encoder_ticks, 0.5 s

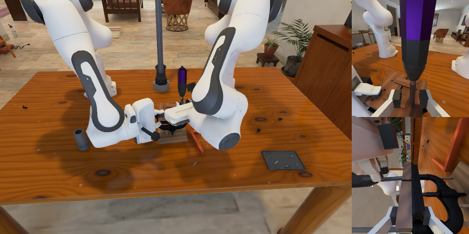R joints 1 38 18 122 79 82 -67, 455 -4 133, -40 92 0, 0 0 -100, 34. L joints 4 39 14 98 38 112 33, 460 86 203, -92 -37 -15, -37 93 1, 28. Camera 1118 3 669, -78 6 -63, 7 100 1
2064,2479,2255,3438,2946,2986,1284,34,2098,2495,2207,3165,2476,3319,2424,28

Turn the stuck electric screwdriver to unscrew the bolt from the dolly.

2064,2480,2255,3438,2946,2986,1285,33,2093,2506,2204,3142,2472,3332,2429,28
